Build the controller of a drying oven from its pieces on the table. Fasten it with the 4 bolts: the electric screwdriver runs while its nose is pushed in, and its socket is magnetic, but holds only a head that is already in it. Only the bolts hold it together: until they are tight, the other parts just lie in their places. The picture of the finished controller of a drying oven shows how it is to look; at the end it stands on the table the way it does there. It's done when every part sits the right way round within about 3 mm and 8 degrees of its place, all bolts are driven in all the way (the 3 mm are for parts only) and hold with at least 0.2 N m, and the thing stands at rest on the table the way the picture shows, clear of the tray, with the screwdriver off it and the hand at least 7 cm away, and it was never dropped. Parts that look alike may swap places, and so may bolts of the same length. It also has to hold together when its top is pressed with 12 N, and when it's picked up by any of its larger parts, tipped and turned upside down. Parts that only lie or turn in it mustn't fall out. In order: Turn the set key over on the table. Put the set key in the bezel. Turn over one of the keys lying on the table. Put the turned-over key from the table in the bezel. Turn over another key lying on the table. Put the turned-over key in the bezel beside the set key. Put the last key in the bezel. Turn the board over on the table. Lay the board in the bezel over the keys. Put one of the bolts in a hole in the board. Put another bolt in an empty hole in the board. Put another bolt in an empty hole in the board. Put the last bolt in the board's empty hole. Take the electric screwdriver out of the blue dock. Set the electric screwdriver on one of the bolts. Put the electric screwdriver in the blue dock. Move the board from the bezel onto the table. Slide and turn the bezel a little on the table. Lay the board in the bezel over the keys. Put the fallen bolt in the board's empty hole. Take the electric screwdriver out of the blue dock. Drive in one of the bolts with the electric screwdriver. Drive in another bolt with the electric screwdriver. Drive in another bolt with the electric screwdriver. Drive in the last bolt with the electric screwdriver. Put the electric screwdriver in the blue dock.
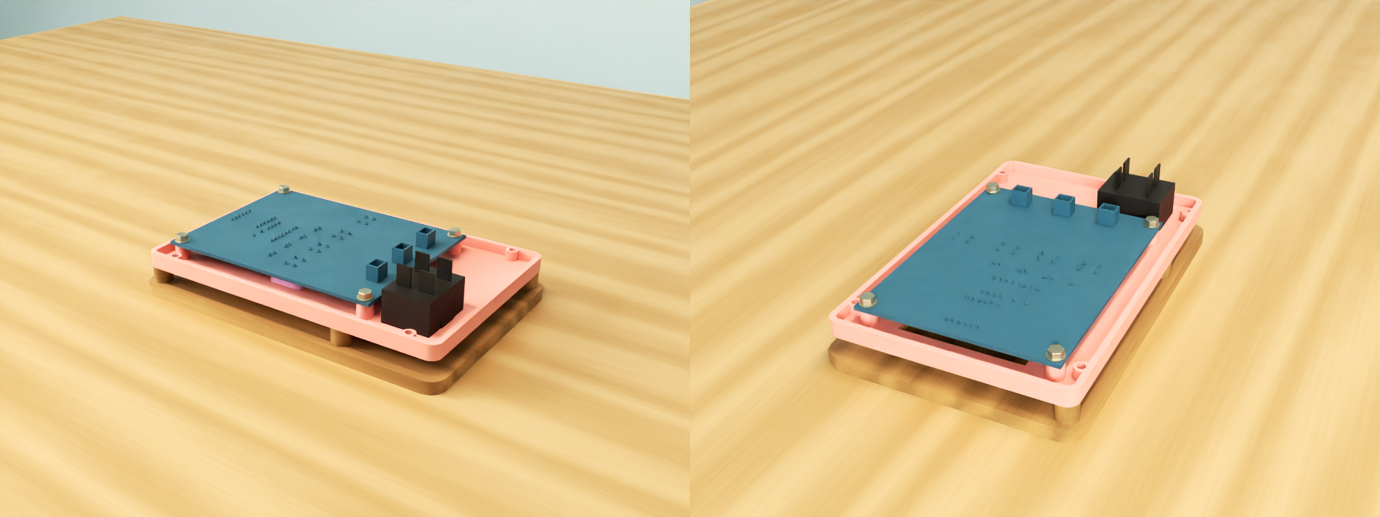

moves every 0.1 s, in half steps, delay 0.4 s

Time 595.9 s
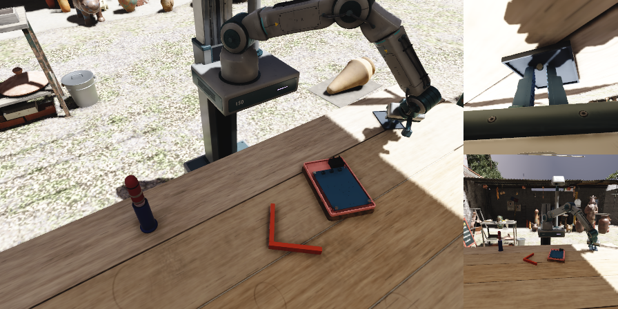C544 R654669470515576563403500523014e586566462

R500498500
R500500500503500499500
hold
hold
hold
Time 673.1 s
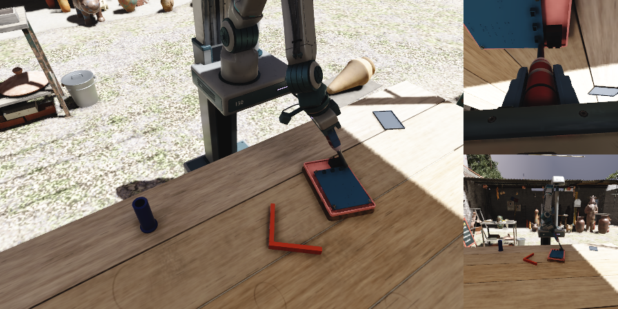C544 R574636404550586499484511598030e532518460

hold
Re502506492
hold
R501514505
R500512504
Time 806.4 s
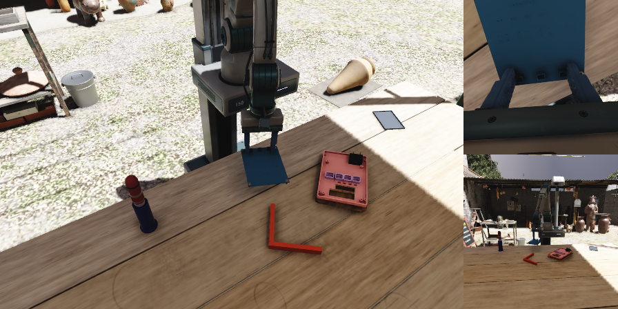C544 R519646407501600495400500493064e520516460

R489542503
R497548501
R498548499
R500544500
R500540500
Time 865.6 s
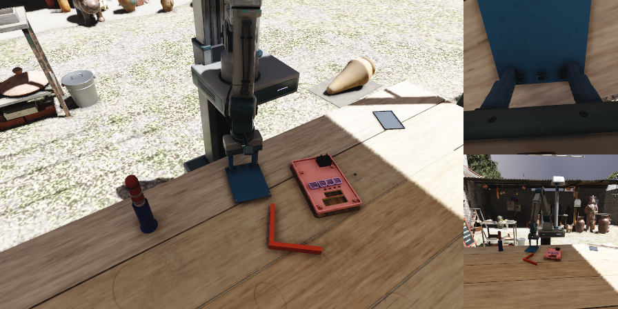C544 R508668410501600500403501477064e511527443

hold
hold
hold
hold
hold
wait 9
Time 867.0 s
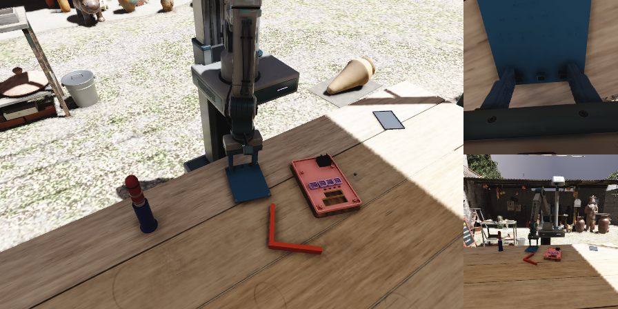C544 R508668410501600500403501477064e511527443

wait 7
R500498500
R500494500
R498486499
R498476499
R500466500
R504458500
R510452499e518472536
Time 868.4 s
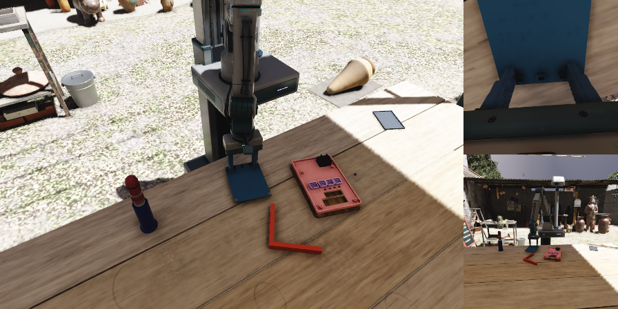C544 R508667410500600501403501477064e511527444

R521450496
R535450495
R548456493
R561464491
R569474489
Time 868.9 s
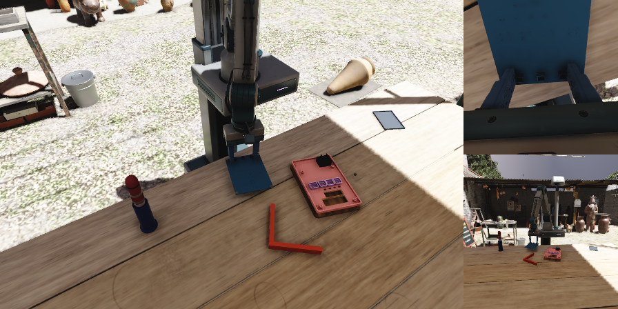C544 R509657410501600500403501478064e513521450

R573484489
R576492489
R578498490500502500500
R579500491
R579500491498500499500
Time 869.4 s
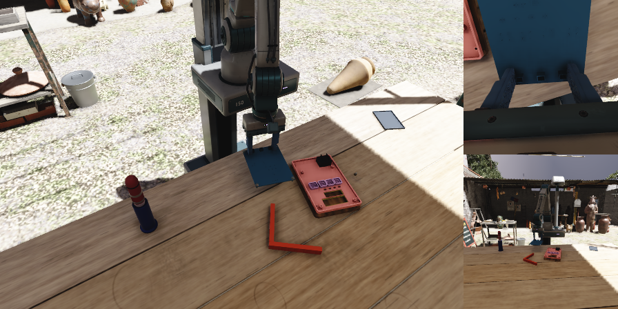C544 R524647407500600500403500478064e520517458

R578500490
R576498489
R573502489
R571506490
R561512491497502501500
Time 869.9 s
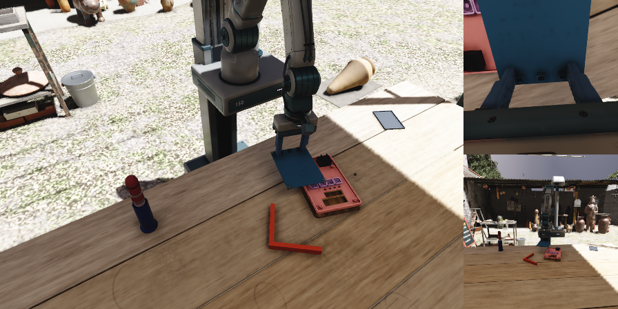C544 R545647404500600500402500478064e531519458

R548518493
R533524496
R520528498
R508532498
R504532498
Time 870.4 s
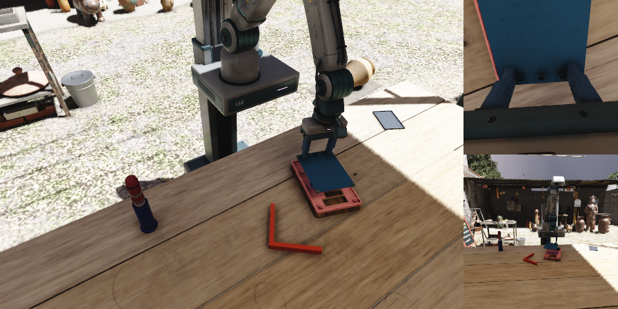C544 R563649402500600499402500479064e541523457

R500530500
R500524500
R499516502
R500508500
hold
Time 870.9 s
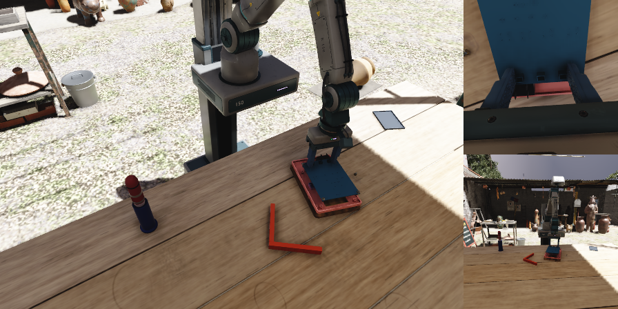C544 R567658401500600499402500479064e546530452

R498500499
hold
R500500500
hold
hold
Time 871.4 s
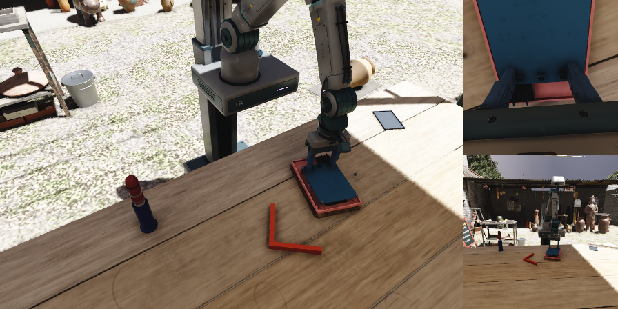C544 R567660401500600499402500479064e547531451

hold
hold
hold
hold
hold
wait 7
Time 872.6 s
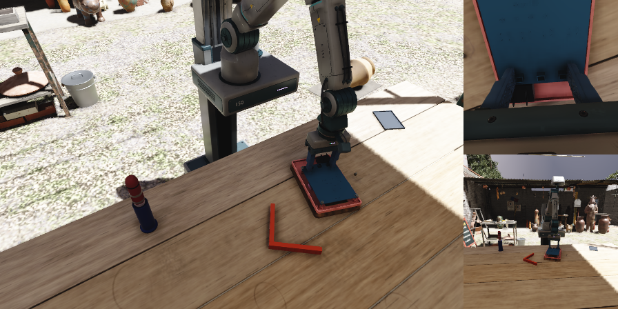C544 R567660401500600499402500479064e547531451

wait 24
R500500500
hold
R500502500
hold
R501502498
R501500498500498500500
hold
hold
hold
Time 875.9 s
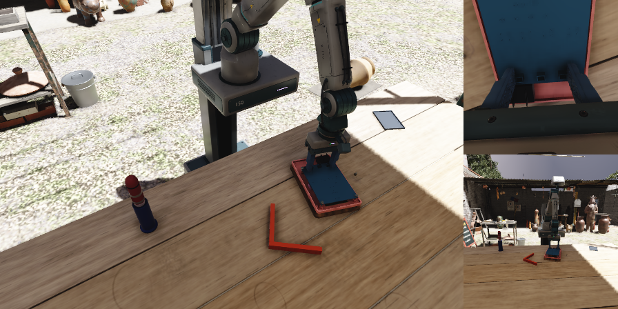C544 R567661401500600499402500479064e547531451

hold
hold
hold
hold
hold
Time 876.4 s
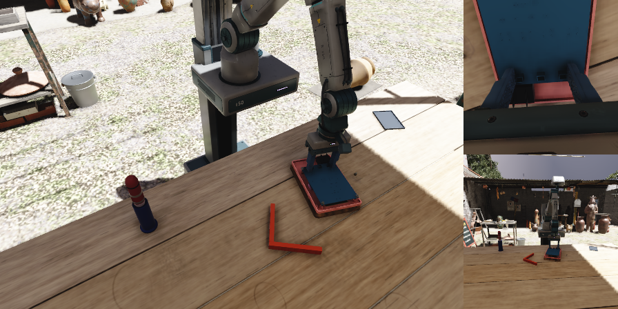C544 R567661401500600499402500478064e547531451

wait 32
R502500501
R502500501501502498500
hold
hold
R500498500
hold
hold
hold
hold
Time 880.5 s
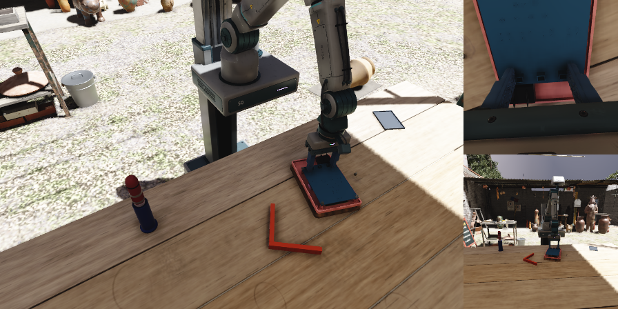C544 R568661401501600500402501479064e546531450

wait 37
R500500500
R500502500
R502504501
hold
R500502500
R500504500
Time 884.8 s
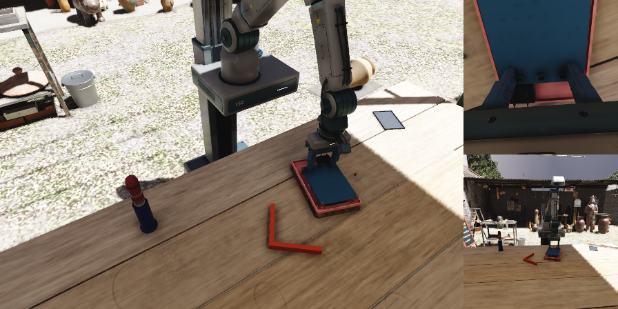C544 R568661401501600500402501479064e547531450

R500504500499500502500
hold
R500500500
hold
hold
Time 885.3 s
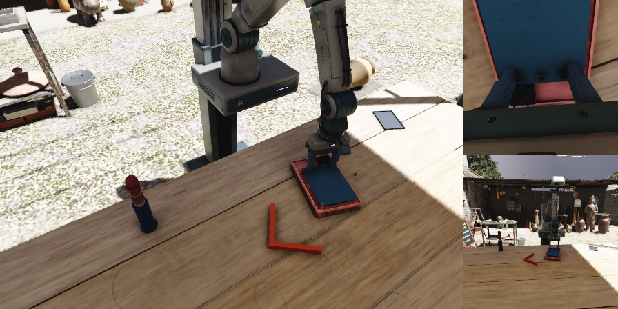C544 R568662401500600500402500479064e547532450

R499500502
hold
hold
hold
hold
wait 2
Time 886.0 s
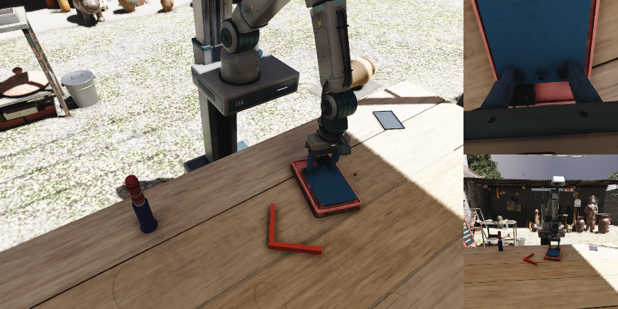C544 R568662401500600499402500479064e548532450

hold
hold
hold
hold
hold
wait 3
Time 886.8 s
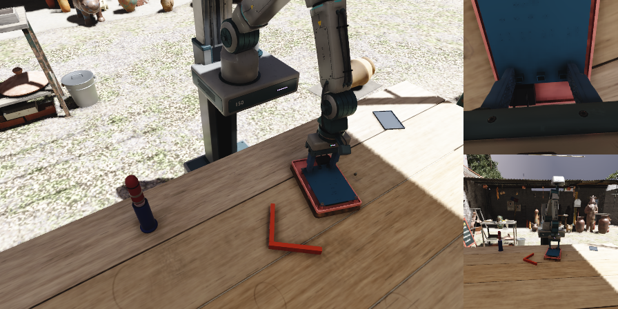C544 R568662401500600499402500479064e548532450

hold
hold
hold
hold
hold
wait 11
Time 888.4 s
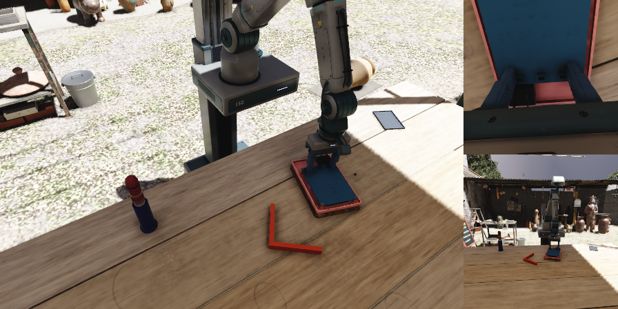C544 R568662401500600499402500479064e548532450

hold
hold
hold
hold
hold
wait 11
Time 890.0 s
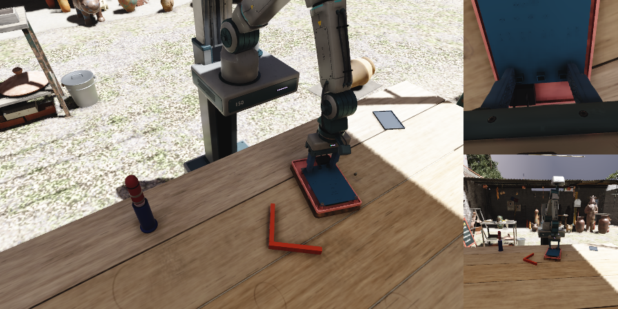C544 R568662401500600499402500479064e548532450

hold
hold
hold
hold
hold
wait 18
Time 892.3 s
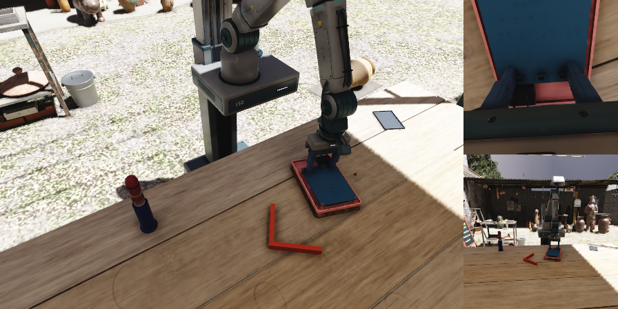C544 R568662401500600499402500479064e548532450

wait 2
R500500500500500500507
hold
R498500499
R498500499
R498502499500498500507
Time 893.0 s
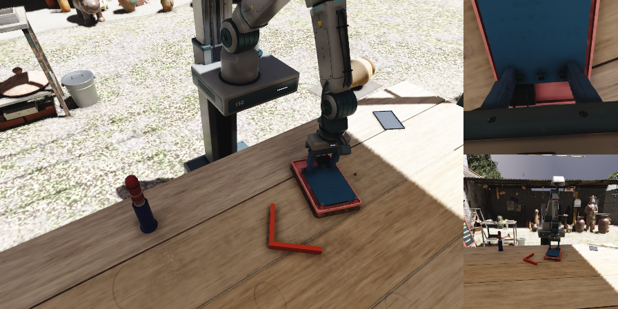C544 R568662401500600499402500479064e548532450

hold
R498502499
R500502500
R500502500
R500504500
